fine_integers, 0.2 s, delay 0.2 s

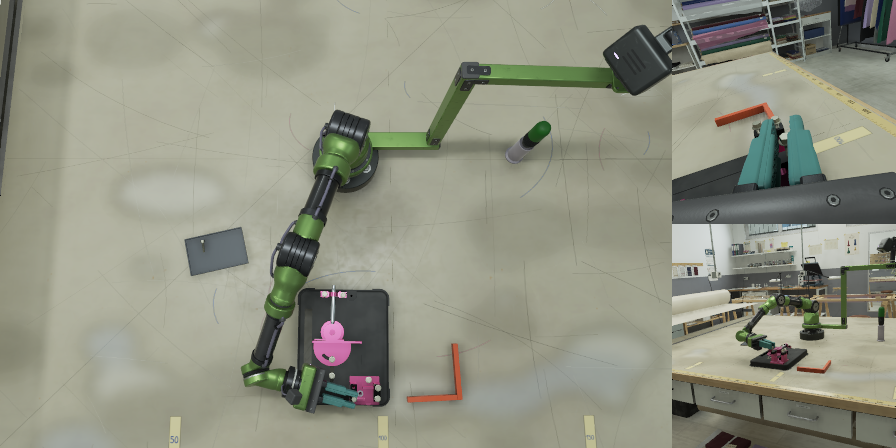R 585 7 109, 26 96 -11, 96 -27 0, 14. Camera 417 -34 1364, -18 1 -98, 0 100 1
58489,737,10946,-14941,-11424,-13444,1362

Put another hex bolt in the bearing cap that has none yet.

58475,739,10329,-14943,-11426,-13451,13
